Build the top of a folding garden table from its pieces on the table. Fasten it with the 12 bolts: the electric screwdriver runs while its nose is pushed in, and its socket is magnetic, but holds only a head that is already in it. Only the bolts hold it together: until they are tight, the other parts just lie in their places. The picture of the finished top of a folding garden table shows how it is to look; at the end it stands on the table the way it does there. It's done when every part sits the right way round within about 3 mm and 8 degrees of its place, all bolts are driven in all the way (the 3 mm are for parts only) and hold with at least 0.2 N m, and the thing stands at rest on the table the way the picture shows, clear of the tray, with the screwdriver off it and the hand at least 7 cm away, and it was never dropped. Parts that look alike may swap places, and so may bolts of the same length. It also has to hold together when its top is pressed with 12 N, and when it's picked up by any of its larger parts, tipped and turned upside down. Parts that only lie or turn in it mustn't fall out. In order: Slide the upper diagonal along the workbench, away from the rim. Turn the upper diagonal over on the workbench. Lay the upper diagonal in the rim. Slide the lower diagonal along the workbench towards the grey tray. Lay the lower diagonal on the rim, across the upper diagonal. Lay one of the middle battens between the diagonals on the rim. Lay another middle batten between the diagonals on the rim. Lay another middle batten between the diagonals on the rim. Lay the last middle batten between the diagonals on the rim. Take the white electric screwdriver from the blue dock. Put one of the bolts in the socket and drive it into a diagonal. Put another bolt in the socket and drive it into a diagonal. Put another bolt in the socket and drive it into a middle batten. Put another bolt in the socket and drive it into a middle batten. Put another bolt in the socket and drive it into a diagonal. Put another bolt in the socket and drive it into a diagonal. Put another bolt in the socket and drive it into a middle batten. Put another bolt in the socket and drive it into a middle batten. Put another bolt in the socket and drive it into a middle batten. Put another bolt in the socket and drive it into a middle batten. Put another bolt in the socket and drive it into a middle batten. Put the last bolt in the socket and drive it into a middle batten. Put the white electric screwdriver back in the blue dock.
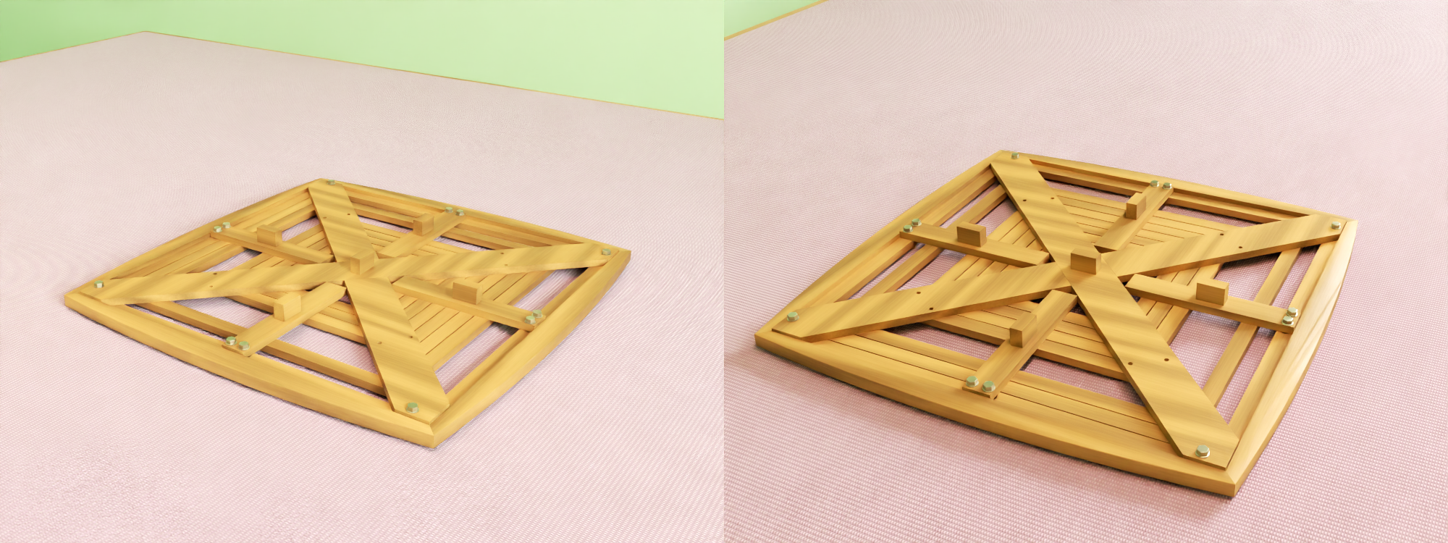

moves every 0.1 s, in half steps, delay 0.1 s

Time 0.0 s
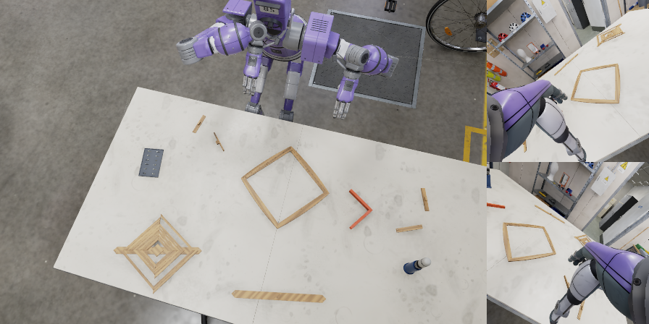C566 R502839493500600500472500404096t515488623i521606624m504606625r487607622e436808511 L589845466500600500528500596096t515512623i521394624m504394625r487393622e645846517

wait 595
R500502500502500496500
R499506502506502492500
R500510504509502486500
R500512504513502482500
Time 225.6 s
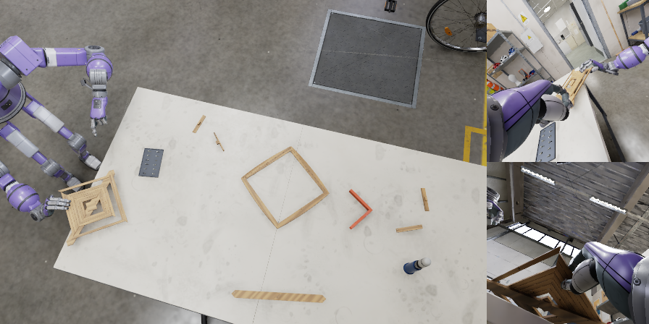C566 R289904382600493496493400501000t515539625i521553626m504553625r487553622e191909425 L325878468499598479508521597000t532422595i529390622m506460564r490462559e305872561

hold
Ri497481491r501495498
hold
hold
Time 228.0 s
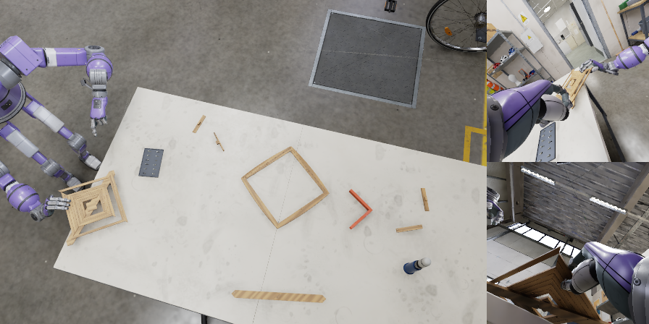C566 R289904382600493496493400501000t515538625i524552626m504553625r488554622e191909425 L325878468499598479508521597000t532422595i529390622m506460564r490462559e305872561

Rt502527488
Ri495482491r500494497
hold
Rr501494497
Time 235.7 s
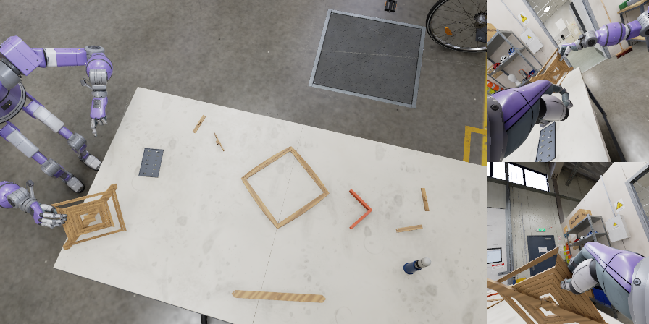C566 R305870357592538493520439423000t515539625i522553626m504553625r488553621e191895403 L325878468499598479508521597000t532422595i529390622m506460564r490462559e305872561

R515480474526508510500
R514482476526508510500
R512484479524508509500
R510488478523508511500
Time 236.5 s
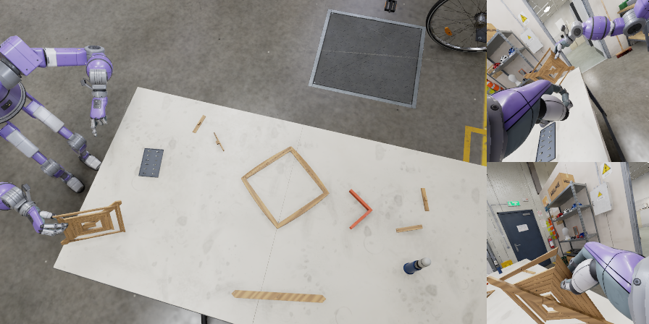C566 R309865347585553500517472406000t515539625i522553626m504553625r488553621e203884395 L325878468499598479508521597000t532422595i529390622m506460564r490462559e305872561

R502498496
R501498498502502501500
hold
R500500500
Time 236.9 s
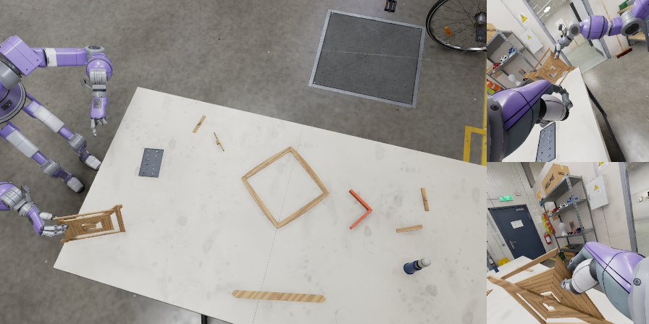C566 R310864346584554501516477404000t515539625i522553626m504553625r488553621e205883395 L325878468499598479508521597000t532422595i529390622m506460564r490462559e305872561

R500500500500500500500
hold
Rt504528487
hold
hold
hold
hold
hold
Rm500495497
hold
hold
Rt505527488
hold
hold
Rr500498500
Rt504528488
hold
Rr501497499
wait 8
Rt505528487
Ri497478489
hold
hold
hold
hold
hold
Rm501495498
hold
hold
hold
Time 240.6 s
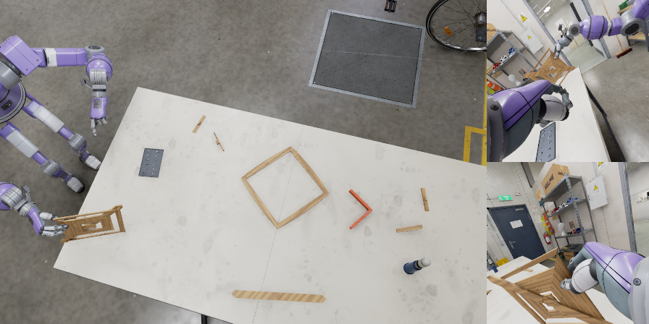C566 R310864346584554501515477404000t516539625i522553626m504553625r488553621e205883395 L325878468499598479508521597000t532422595i529390622m506460564r490462559e305872561

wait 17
Ri497477489
hold
hold
hold
hold
hold
hold
hold
hold
hold
hold
hold
R499500497504500502500m500496498
R500502496508502502500
R500502491513504502500
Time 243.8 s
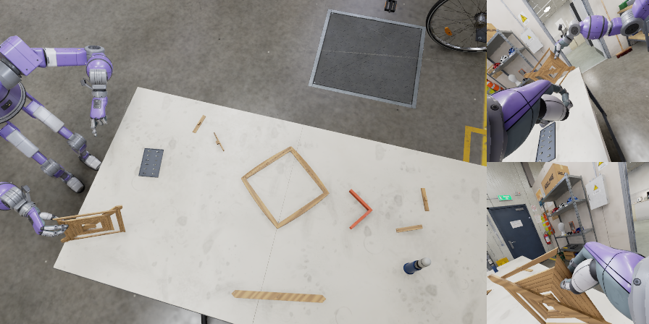C566 R310864346584555501516478404000t516539625i521553626m504553625r488553621e205883395 L325878468499598479508521597000t532422595i529390622m506460564r490462559e305872561

R501502489517506501500
R501504485521508503500
R501508485523510502500
R499512484525510503500t504528487
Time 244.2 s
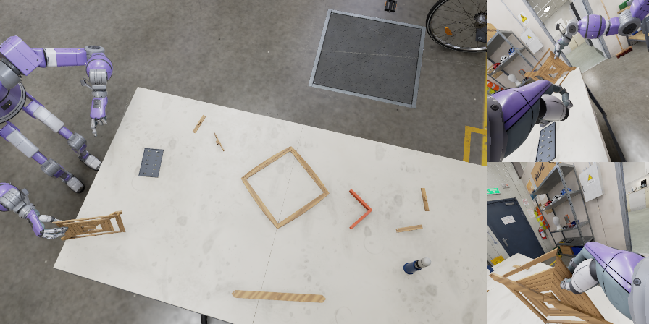C566 R310865343583555505511492401000t516539625i521553626m504553625r488553621e209880394 L325878468499598479508521597000t532422595i529390622m506460564r490462559e305872561

R497514483528510502500
R495516482530510503500
R494520484530512503500
R493522483528512502500
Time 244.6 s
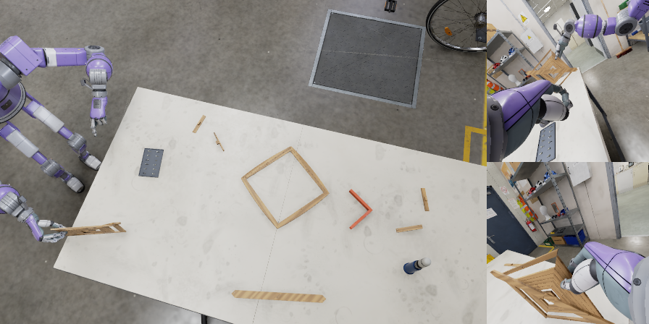C566 R308867340583555510503512401000t516539625i521552626m504553625r488553622e212878394 L325878468499598479508521597000t532422595i529390622m506460564r490462559e305872561

R491524482528512502500i498478489
R489522481529512500500e505488494
R489526481529512500500
R486528482529512500500
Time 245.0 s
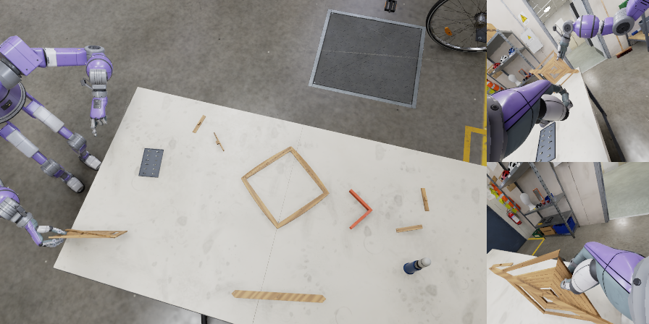C566 R306872336584553513495532405000t516539625i521552626m504553625r488553622e214876393 L325879468499598479508521597000t532422595i529390622m506460564r490462559e305872561

R485528484527510499500
R485530486529510500500
R484530488529512500500
R483530490527512499500
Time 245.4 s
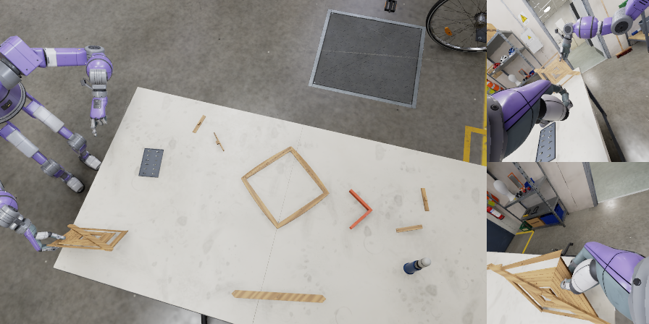C566 R303878333585550517488551415000t516539625i521552626m504553625r488553622e215875393 L325878468499598479508521597000t532422595i529390622m506460564r490462559e305872561

R482532491527512499500
R481532493527512499500
R479534497527512499500
R477536502527512499500
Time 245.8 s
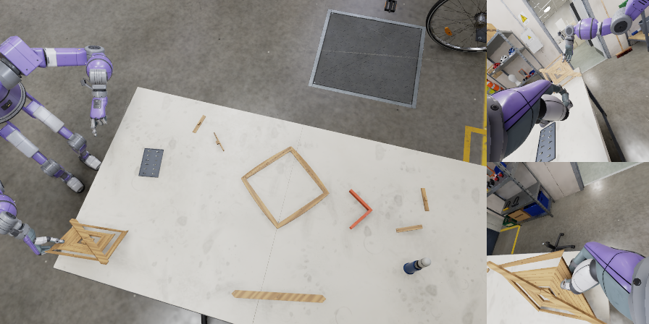C566 R300884332587546519482565426000t516539625i521552626m504553625r488553622e214875393 L325878468499598479508521597000t532422595i529390622m506460564r490462559e305872561

R477538507528512498500
R477538511528512498500
R475540515526514497500
R474542521525514494500
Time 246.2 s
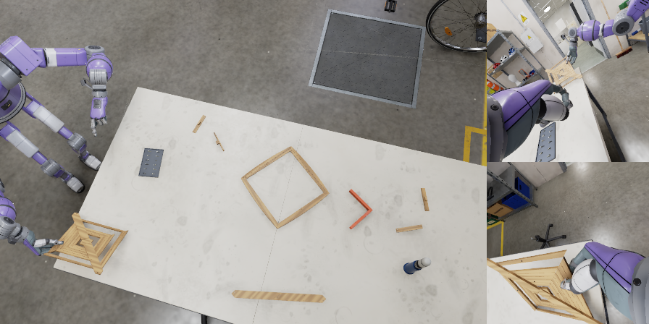C566 R294892333590540519477580445000t516539625i521552626m504553625r488553622e212880395 L325878468499598479508521597000t532422595i529390622m506460564r490462559e305872561

R472544526525516494500
R472544535525516494500
R471544542523516493500
R473542547521516492500
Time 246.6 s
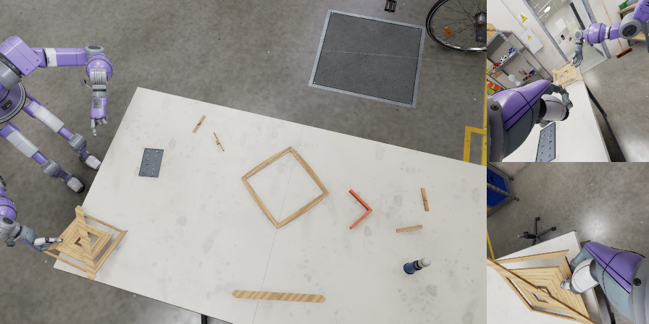C566 R289901339594532514475589462000t516539625i521553626m504553625r488553621e207889401 L325878468499598479508521597000t532422595i529390622m506460564r490462559e305872561

R471540551521518492500
R476534551517516493500e469548547
R479528550514514493500
R484524548512512494500
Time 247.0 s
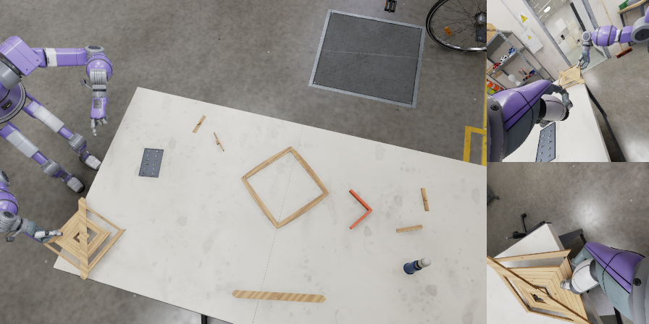C566 R283909349596526506476595478000t516539625i521553626m504553625r488553621e201900411 L325879468498598479508521597000t532422595i529390622m506460564r490462559e305872561

R486518538509510495500t503528487
R493512523506506496500
R498504510
hold
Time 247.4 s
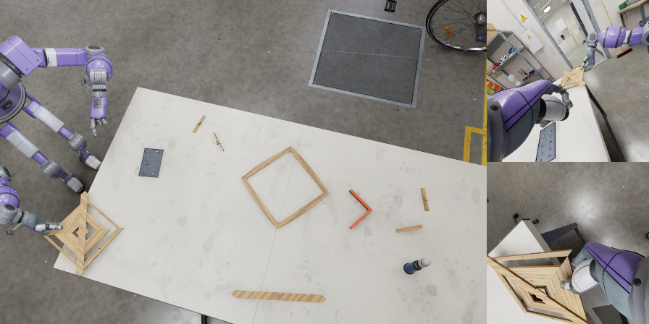C566 R281912355597522501478596485000t516539625i521553626m504553625r488552621e199904417 L325878468499598479508521597000t532422595i529390622m506460564r490462559e305872561

hold
hold
hold
hold
hold
hold
hold
hold
hold
hold
Rt502528487
hold
hold
hold
hold
hold
hold
hold
Rr500498499
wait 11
Rt502528487
hold
hold
hold
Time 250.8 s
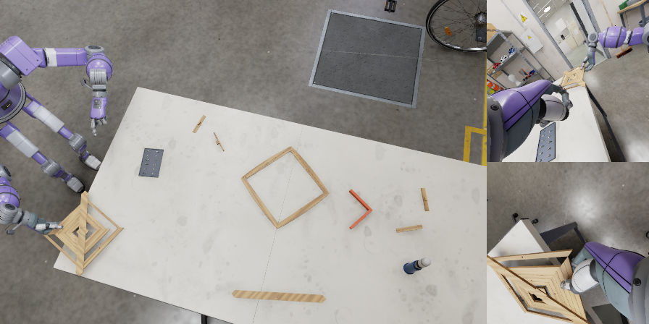C566 R281912356597522501478596485000t516539625i521553626m504553625r488553621e199904417 L325878468499598479508521597000t532422595i529390622m506460564r490462559e305872561

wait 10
Rt501528487
hold
hold
hold
hold
hold
hold
hold
hold
Rm500497499
hold
hold
Rm500496498
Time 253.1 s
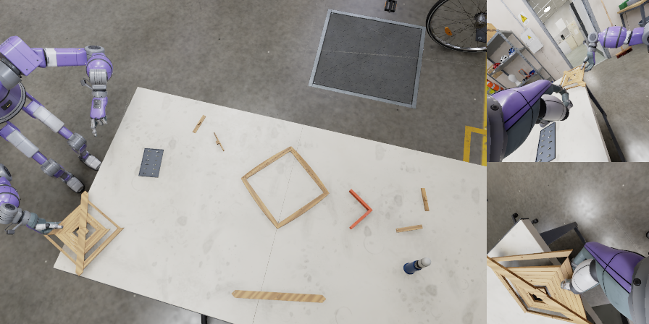C566 R281912356597522501478596485000t515539625i521553626m504553625r488553622e199904417 L325878468499598479508521597000t532422595i529390622m506460564r490462559e305872561

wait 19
Ri498478489
hold
hold
hold
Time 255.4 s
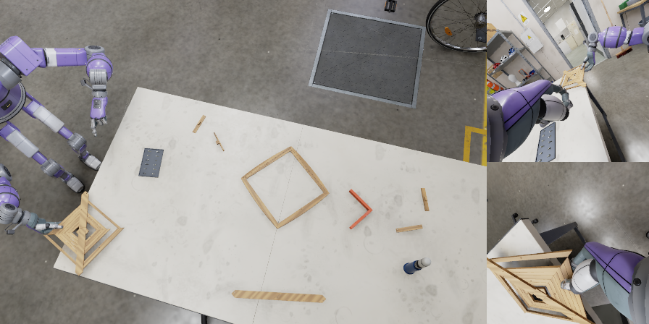C566 R281912356597522501478596485000t515539625i522552626m504554625r488553622e199904417 L325878468499598479508521597000t532422595i529390622m506460564r490462559e305872561

Ri497479489
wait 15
Rt502527488
hold
hold
Rt502528487
Rm501495498
hold
hold
Rm500496498
hold
hold
hold
R500502500
R503510499503500495500
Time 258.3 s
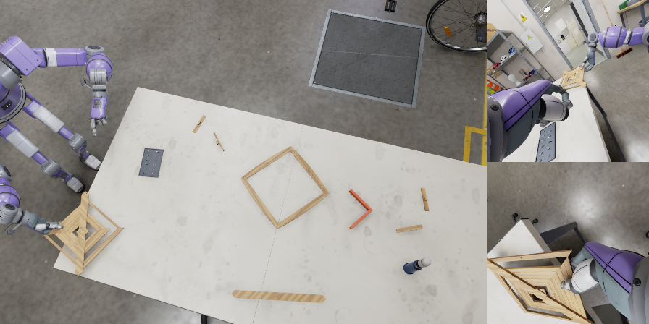C566 R281912356597522501478596485000t515539625i522553626m504553626r488553622e199904417 L325878468499598479508521597000t532422595i529390622m506460564r490462559e305872561

R505520498507500490500
R507526499510500487500
R505524498510500489500
R503520499506500492500
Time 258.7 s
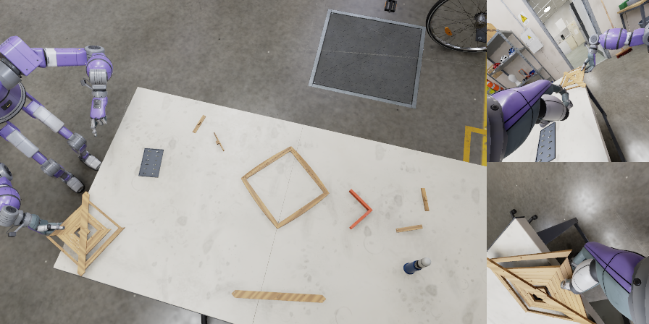C566 R282915355599517502484598489000t515539625i522553626m504553626r488553622e199904418 L325878468499598479508521597000t532422595i529390622m506460564r490462559e305872561

R503516499
R501512498
R500508500
R500504500i497478489
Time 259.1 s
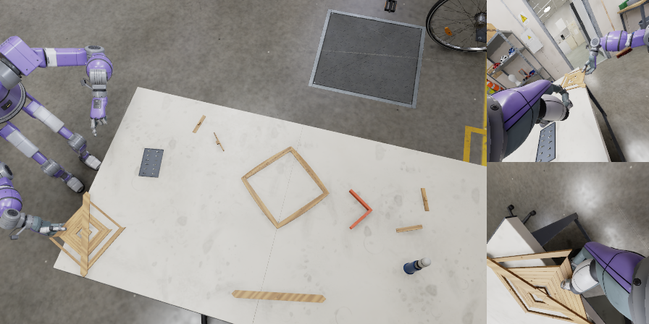C566 R283919355599513503487599492000t516539625i522553626m504553626r488553621e200905419 L325878468499598479508521597000t532422595i529390622m506460564r490462559e305872561

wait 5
Rt501518493i498485494m500497499r500498499
Rt500504499i499496499m500499500r500499500
Rt500499500i500501500m500501500r500501500
Rt500499500i501501500m500502500r500502500
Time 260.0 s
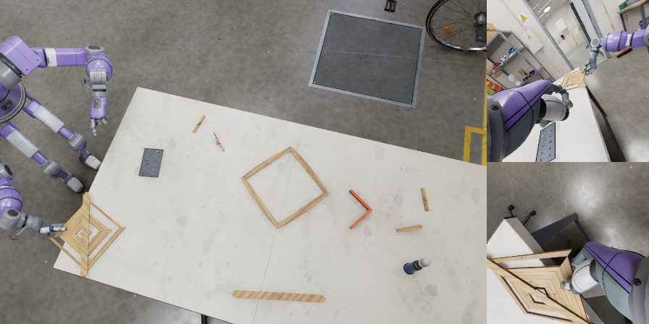C566 R283919355599513502487599492001t516538625i521554626m504554626r487553622e199905419 L325878468499598479508521597000t532422595i529390622m506460564r490462559e305872561

Rt500499500i501502500m500503500r500503500
Rt500498500i500502500m500503500r500503500
Rt500494499i500508499m500506500r500507500
Rt500488499i499513500m500511500r500512500
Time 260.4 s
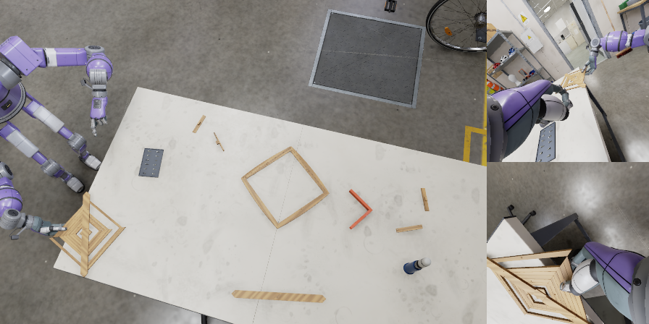C566 R283919355599513502487599492008t516534625i522557626m504558626r488557621e199905419 L325878468499598479508521597000t532422595i529390622m506460564r490462559e305872561

Rt500488499i500512500m500511500r500510500
Rt499494500r500508500
Ri500502499
hold
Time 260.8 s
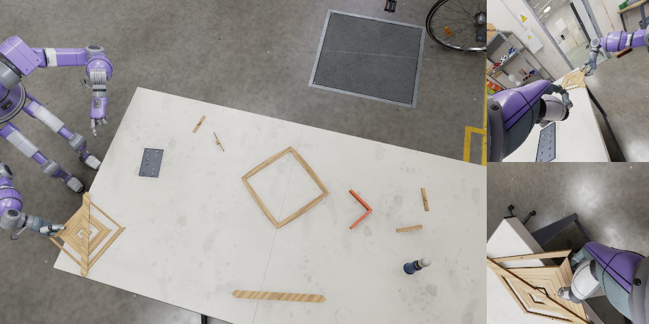C566 R283919355599513502487599492029t515525624i521568625m504569626r487569622e199905419 L325878468499598479508521597000t532422595i529390622m506460564r490462559e305872561

Rt500501500
hold
R496502500
R485502499
R473500501
R468500498
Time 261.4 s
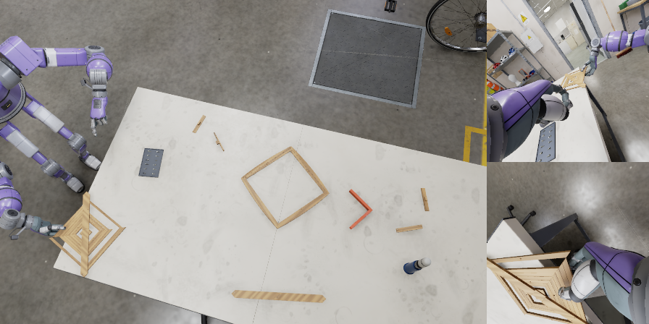C566 R281919355599513502487599492029t515525624i521568625m504569626r487569622e198905419 L325878468499598479508521597000t532422595i529390622m506460564r490462559e305872561

R465502499
R463500498
R456500499
R445498498
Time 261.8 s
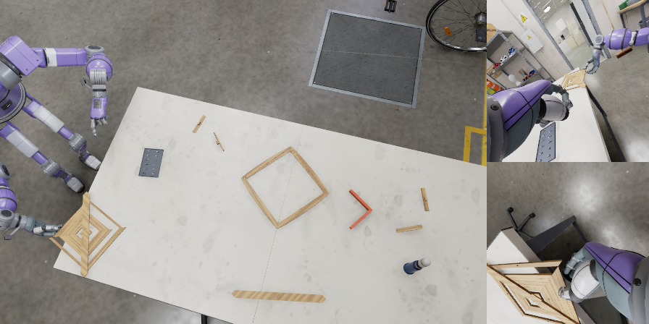C566 R274919355599513502487599492029t515525624i521568625m504569626r487569622e194906420 L325878468499598479508521597000t532422595i529390622m506460564r490462559e305872561

R438500499
R441500498
R454500498
R474500499
